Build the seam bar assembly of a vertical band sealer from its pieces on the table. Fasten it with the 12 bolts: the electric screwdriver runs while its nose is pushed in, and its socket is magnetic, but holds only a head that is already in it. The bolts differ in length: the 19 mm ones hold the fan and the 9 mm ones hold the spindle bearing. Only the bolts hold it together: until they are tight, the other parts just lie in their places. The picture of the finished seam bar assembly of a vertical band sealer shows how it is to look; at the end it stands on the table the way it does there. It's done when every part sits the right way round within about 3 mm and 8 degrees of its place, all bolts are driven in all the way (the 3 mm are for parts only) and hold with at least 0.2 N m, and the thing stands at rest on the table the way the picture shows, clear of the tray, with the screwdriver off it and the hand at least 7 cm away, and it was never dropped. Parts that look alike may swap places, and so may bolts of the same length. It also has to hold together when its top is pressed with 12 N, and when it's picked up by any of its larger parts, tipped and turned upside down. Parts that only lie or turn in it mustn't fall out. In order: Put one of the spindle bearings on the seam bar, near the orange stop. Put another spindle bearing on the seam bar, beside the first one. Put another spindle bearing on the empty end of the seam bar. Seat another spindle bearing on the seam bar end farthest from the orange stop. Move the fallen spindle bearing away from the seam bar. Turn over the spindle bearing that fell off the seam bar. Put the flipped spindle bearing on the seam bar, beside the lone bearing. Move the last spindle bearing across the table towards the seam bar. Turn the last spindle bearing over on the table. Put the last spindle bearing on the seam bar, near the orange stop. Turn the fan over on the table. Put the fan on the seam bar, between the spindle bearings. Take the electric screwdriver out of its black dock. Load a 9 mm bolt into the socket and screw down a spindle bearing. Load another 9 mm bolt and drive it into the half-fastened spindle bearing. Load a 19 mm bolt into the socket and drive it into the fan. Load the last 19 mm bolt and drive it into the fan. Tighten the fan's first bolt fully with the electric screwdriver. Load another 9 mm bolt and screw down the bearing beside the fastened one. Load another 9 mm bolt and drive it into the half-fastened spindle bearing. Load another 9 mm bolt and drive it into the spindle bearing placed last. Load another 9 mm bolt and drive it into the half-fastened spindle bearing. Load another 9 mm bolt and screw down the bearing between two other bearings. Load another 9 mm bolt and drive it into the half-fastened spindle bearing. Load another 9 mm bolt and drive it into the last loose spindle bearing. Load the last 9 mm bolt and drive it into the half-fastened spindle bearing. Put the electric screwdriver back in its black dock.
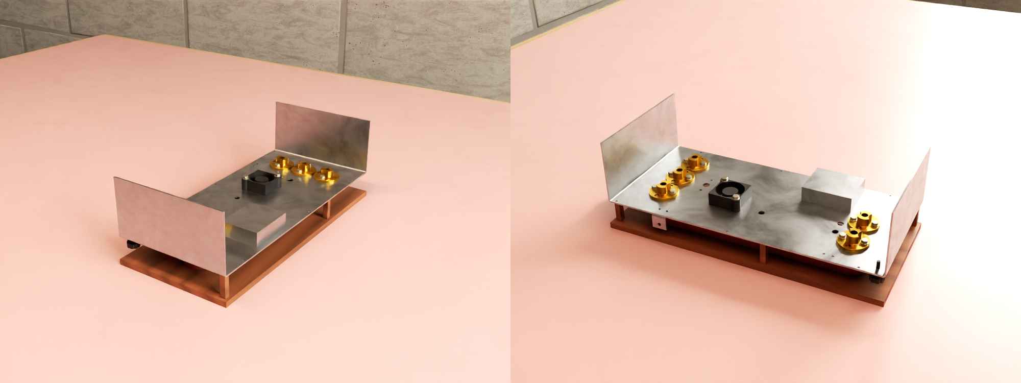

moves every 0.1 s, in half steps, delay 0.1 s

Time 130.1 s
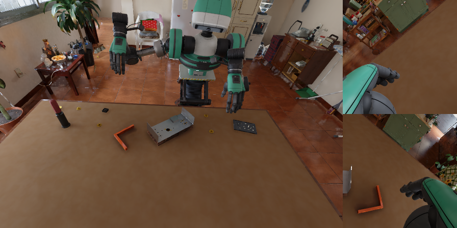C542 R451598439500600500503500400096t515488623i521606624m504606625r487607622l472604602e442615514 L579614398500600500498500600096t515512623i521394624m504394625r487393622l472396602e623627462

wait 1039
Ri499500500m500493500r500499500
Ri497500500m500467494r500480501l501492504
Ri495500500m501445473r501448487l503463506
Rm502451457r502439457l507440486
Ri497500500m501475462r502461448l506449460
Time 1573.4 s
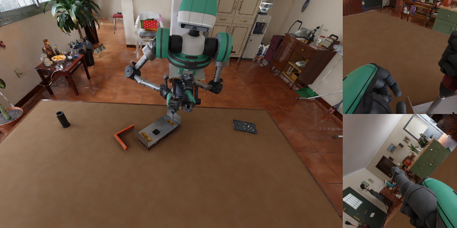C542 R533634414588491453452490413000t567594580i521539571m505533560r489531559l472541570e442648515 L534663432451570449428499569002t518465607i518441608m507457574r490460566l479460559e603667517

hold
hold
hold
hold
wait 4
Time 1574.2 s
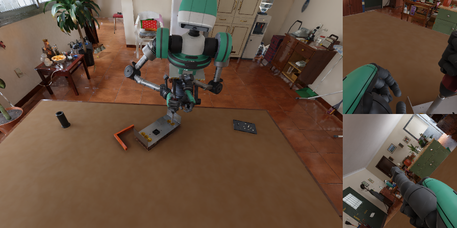C542 R533634414588491453452490413000t567594580i521539571m505533560r489531559l472541570e442648515 L534663432451570449428499569002t518465607i518441608m507457574r490460566l479460559e603667517

hold
hold
hold
hold
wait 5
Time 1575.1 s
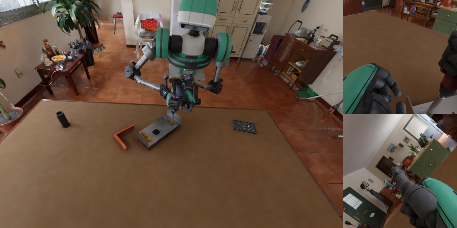C542 R533634414588491453452490413000t567594580i521539571m505533560r489531559l472541570e442648515 L534663432451570449428499569002t518465607i518441608m507457574r490460566l479460559e603667517

hold
hold
hold
hold
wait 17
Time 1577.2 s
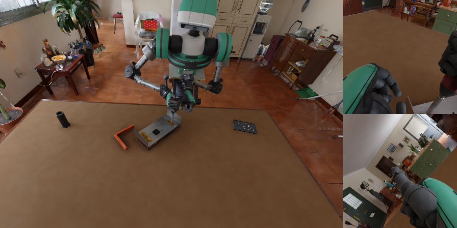C542 R533634414588491453452490413000t567594580i521539571m505533560r489531559l472541570e442648515 L534663432451570449428499569002t518465607i518441608m507457574r490460566l479460559e603667517

hold
hold
hold
hold
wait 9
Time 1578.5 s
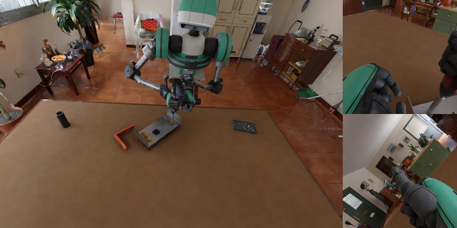C542 R533634414588491453452490413000t567594580i521539571m505533560r489531559l472541570e442648515 L534663432451570449428499569002t518465607i518441608m507457574r490460566l479460559e603667517

hold
hold
R498500503
hold
R499500504
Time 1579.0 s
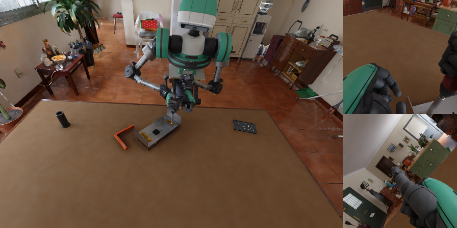C542 R532634414588491453452490413000t567594580i521539571m505533560r489531559l472541570e442648515 L534663432451570449428499569002t518465607i518441608m507457574r490460566l479460559e603667517

R499500504
hold
hold
R500500500
hold
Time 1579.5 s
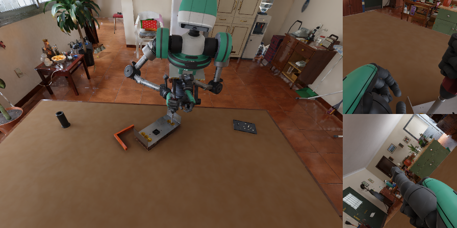C542 R532634415588491453452490413000t567594580i521539571m505533560r489531559l472541570e442648516 L534663432451570449428499569002t518465607i518441608m507457574r490460566l479460559e603667517

hold
hold
hold
hold
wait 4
